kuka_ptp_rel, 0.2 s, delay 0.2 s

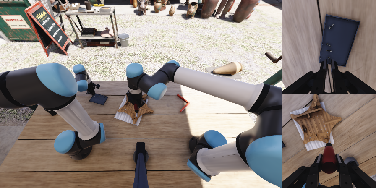R joints 48 0 105 104 89 83, 275 27 248, -2 0 -100, -57 -82 1, 34. L joints -19 7 129 136 90 64, 505 428 61, 0 0 -100, -99 12 0, 10. Camera -87 -1 855, 59 0 -81, -1 -100 0

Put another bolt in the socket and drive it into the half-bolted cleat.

R: PTP_REL {A1 0.26, A2 0.09, A3 0.70, A4 0.79, A5 0.00, A6 0.26}
R: GRIP(0.0)
